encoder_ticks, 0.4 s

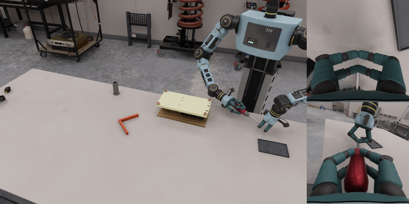R joints 18 30 -63 85 133 -32 -35, 369 72 62, 11 97 -19, 97 -6 24, 8, tips 19 -14 129, 19 11 128, -19 10 128, -19 -12 128. L joints 55 58 -90 101 77 -61 -145, 387 226 18, -9 -19 -98, 99 -13 -7, 0, tips 19 6 109, 19 -6 109, -19 -4 108, -19 4 108. Torso joints 741. Base. Camera 1558 374 929, -62 -52 -59, -65 76 0
2252,2387,1327,3018,3566,1682,1647,8,19,-14,129,19,11,128,-19,10,128,-19,-12,128,2670,2712,1028,3200,2927,1354,403,0,19,6,109,19,-6,109,-19,-4,108,-19,4,108,741,0,0,2048

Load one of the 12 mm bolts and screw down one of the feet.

2252,2388,1327,3018,3566,1682,1647,0,18,-8,127,20,0,123,-18,1,123,-18,0,122,2638,2771,1025,3288,2798,1460,494,0,19,4,107,19,-2,106,-19,-3,106,-19,4,107,741,0,0,2048
